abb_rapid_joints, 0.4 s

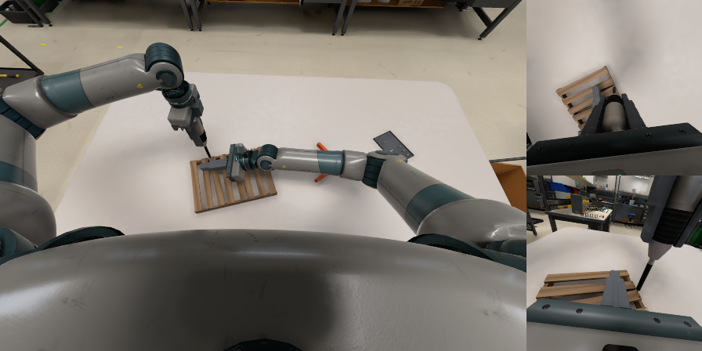R joints 44 17 -89 97 -114 16 -23, 442 234 64, 3 93 -36, 100 -3 0, 0. L joints 67 48 -76 122 -105 95 -20, 502 227 169, 0 0 -100, 100 -3 0, 36. Torso joints 767. Base. Camera 116 3 709, 42 1 -91, 2 -100 0
T_ROB_R: MoveAbsJ [44.1,16.9,-88.9,96.6,-114.0,15.8,-22.9], vmax, fine, tool0;
T_ROB_R: g_MoveTo 0.0;
T_ROB_L: MoveAbsJ [67.2,47.6,-76.1,121.6,-104.8,95.1,-20.1], vmax, fine, tool0;
T_ROB_L: g_MoveTo 35.9;
Set_torso [766.9];
Set_base [0.0,0.0,0.0];

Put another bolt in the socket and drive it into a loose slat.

T_ROB_R: MoveAbsJ [44.0,16.9,-88.9,96.6,-114.1,15.8,-22.9], vmax, fine, tool0;
T_ROB_L: MoveAbsJ [68.1,47.7,-75.6,122.0,-103.6,95.9,-19.9], vmax, fine, tool0;
T_ROB_L: g_MoveTo 0.4;
